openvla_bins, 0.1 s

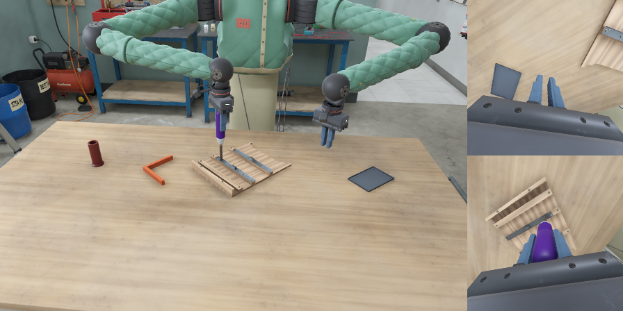R -48 -111 1289, -2 85 52, -41 -48 77, 33. L 328 -44 1229, 0 85 53, -70 -38 60, 12. Base. Camera 760, 0 -85 -53

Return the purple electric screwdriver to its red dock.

128 128 128 128 128 128 0 128 128 128 128 128 128 27 128 128 128
